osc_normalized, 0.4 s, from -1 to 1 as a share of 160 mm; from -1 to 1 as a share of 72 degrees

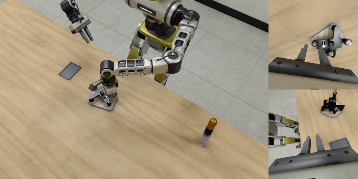R 350 -204 175, 1 62 -78, 100 -1 0, 18. L 542 97 107, 2 2 -100, -52 -86 -3, 38. Base. Camera 1108 648 1228, -49 -34 -80, -60 80 2

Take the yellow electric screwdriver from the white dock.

[0.000, 0.000, 0.000, 0.000, 0.000, 0.000, 0.68, -0.101, 0.349, 0.262, -0.006, -0.002, 0.118, -0.01, 0.000, 0.000, 0.000]
